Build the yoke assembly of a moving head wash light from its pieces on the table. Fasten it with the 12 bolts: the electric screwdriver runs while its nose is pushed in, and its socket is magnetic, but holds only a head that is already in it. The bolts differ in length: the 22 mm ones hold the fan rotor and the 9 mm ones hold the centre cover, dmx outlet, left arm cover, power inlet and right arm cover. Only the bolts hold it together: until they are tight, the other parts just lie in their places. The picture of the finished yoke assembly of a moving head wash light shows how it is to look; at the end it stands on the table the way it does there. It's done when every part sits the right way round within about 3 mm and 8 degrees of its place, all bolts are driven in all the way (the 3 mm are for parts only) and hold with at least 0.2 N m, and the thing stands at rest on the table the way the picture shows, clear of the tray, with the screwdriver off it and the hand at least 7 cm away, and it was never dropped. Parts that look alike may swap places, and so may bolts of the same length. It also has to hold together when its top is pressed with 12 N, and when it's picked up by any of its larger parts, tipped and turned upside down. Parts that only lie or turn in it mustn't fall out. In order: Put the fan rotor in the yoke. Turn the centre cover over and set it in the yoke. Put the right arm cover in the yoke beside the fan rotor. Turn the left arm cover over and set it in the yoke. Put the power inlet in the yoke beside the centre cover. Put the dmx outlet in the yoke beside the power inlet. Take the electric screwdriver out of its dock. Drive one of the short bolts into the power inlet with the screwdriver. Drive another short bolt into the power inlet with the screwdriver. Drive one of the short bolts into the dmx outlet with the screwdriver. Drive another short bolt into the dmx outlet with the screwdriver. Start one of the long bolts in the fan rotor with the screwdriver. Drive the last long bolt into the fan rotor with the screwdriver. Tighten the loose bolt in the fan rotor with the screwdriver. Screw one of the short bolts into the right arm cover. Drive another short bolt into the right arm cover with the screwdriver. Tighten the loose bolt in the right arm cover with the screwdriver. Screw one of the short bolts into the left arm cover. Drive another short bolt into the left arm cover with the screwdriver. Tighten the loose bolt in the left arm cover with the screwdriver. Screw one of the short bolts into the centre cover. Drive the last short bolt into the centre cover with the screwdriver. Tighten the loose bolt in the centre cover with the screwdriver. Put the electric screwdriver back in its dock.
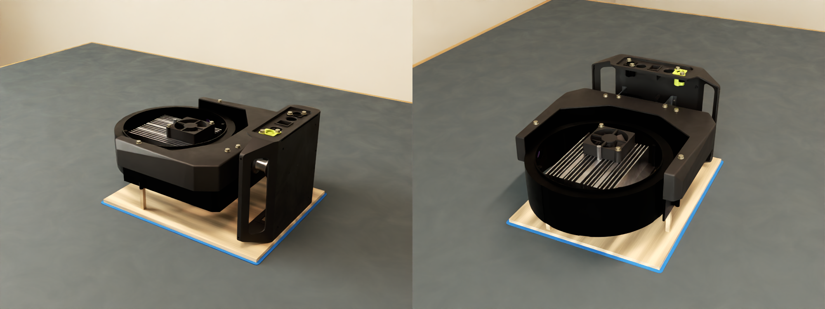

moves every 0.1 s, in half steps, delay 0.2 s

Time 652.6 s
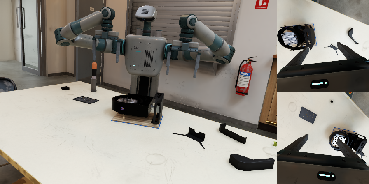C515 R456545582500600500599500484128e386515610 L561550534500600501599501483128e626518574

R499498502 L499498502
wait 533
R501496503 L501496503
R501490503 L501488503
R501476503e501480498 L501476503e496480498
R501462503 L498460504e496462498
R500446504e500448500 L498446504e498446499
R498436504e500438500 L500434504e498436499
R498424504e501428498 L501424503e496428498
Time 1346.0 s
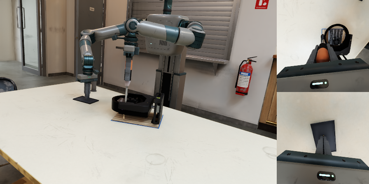C515 R423617614500600500429500429001e407516691 L492560530499600501508500600035e575501552

hold
L502498501
R501498503 L501496503
hold
hold
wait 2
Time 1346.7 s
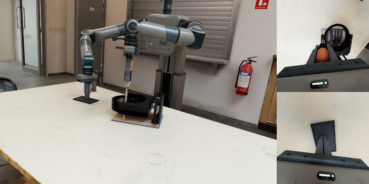C515 R423617614500600500429500429001e407516691 L492560530499600501508499600035e575501552

R502498501
hold
L501500503
L502504501
L502508501
L504510502
L503508503
hold
L501506503
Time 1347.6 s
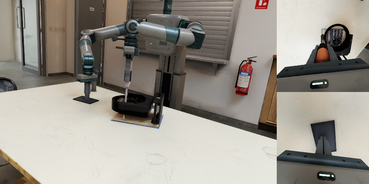C515 R423617614500600500429500429001e407516691 L492561530498600501508499600035e575501552

L500508500
hold
L503508499
L504508500
hold
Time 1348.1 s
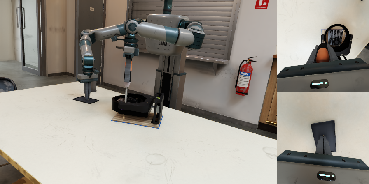C515 R423617614500600500429500429001e407516691 L492561530499600501508499600035e575501552

L504508502
hold
L502510501
hold
hold
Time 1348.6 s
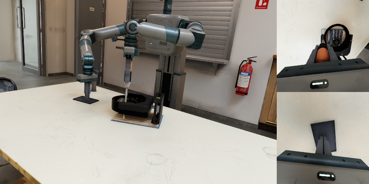C515 R423617614500600500429500429001e407516691 L492561531499600501508499600035e575502552

L502508501
hold
hold
L502510501
hold
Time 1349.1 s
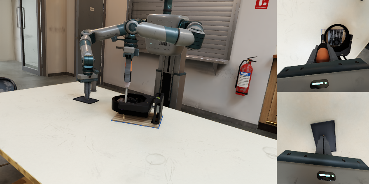C515 R423617614500600500429500429001e407516691 L492561530499600501508499600035e575501552

hold
hold
hold
hold
hold
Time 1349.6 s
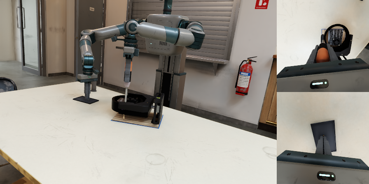C515 R423617614500600500429500429001e407516691 L492561531499600501508499600035e575501552

hold
hold
hold
hold
hold
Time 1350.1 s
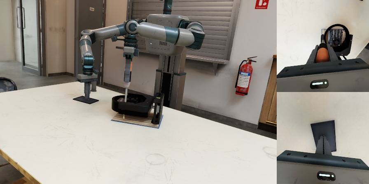C515 R423617614500600500429500429001e407516691 L492561531499600501508499600035e575501552

hold
hold
hold
Le497498501
L504508500
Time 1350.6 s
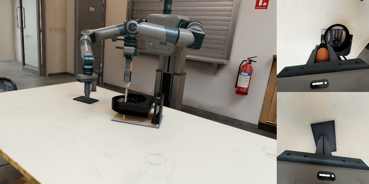C515 R423617614500600500429500429001e407516691 L492561531499600501508499600035e575501552

L505510498
hold
hold
hold
L503510497
